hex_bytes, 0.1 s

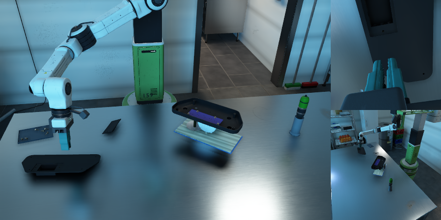R -370 729 862, 0 97 -24, -2 24 97, 9. Base. Camera 844, 0 55 84, 100 0 0

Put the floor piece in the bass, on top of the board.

800800800800800800E59800729800
